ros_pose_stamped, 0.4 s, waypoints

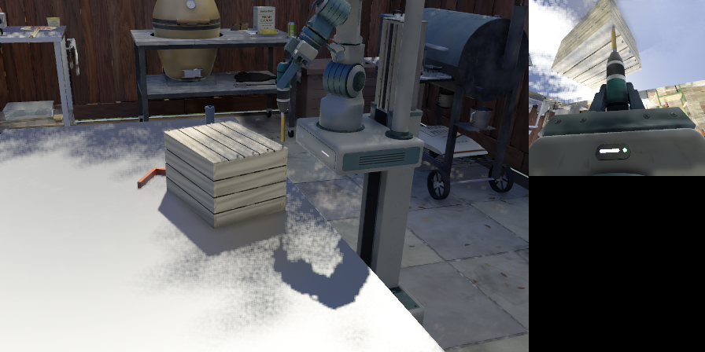R 377 263 373, 55 -13 -83, 24 97 1, 34. Base. Camera 855 1555 662, -30 -88 -37, -95 31 2
pose: {position: {x: 0.3768, y: 0.2629, z: 0.3729}, orientation: {x: 0.119, y: 0.949, z: -0.032, w: 0.292}}
gripper: {position: 0.0338}
base: {forward: 0.0000, left: 0.0000, turn_left: 0.000}

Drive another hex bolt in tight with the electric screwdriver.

pose: {position: {x: 0.3770, y: 0.2632, z: 0.3685}, orientation: {x: 0.117, y: 0.951, z: -0.034, w: 0.285}}
gripper: {position: 0.0001}
base: {forward: 0.0000, left: 0.0001, turn_left: 0.000}
